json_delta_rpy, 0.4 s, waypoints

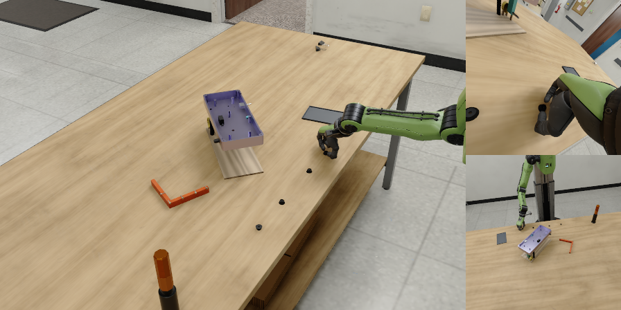R 475 -433 -2, 0 0 -100, 68 -73 0, 13, tips 17 27 106, 17 66 108, 6 43 74, -10 40 66. Base. Camera 223 878 937, 34 -74 -58, -92 -39 -4

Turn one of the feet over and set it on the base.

{"arm": {"position": {"x": 0.0, "y": 0.0, "z": -4.0}, "rotation": {"roll": 0.1, "pitch": -0.1, "yaw": -0.5}, "thumb": {"thumb_x": 0.0, "thumb_y": -0.2, "thumb_z": 0.1}, "index": {"index_x": -0.3, "index_y": 0.1, "index_z": 0.0}, "middle": {"middle_x": -0.1, "middle_y": 0.1, "middle_z": -0.5}, "ring": {"ring_x": 0.0, "ring_y": 0.0, "ring_z": 0.1}}, "base": {"forward": -0.1, "left": 0.0, "turn_left": 0.0}}
